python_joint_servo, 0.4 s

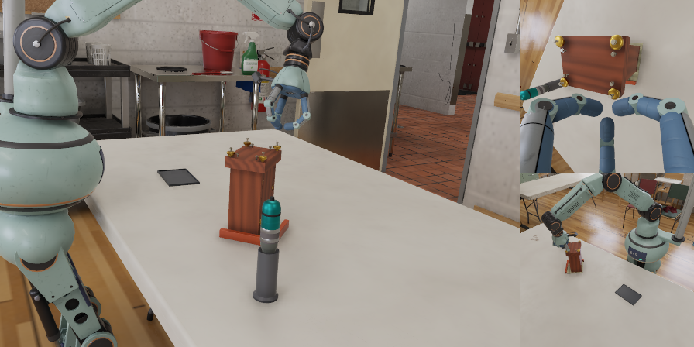R joints 27 45 75 -21 72 -30, 455 -334 247, -36 -23 -90, 90 16 -40, 15, tips 0 -15 133, 14 7 132, -13 8 132. Torso joints 321. Base. Camera -193 -1315 494, 50 82 -29, 86 -51 6
arm.servo_j([0.466, 0.781, 1.301, -0.372, 1.250, -0.515])
arm.gripper.move(0.015)
arm.move_thumb(0.000, -0.015, 0.133)
arm.move_index(0.014, 0.007, 0.132)
arm.move_middle(-0.013, 0.008, 0.132)
torso.move(0.321)
base.move(0.000, 0.000, 0.000)

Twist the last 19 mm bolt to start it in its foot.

arm.servo_j([0.538, 0.721, 1.373, -0.212, 1.133, -0.873])
arm.move_thumb(0.000, -0.015, 0.132)
arm.move_middle(-0.014, 0.008, 0.132)
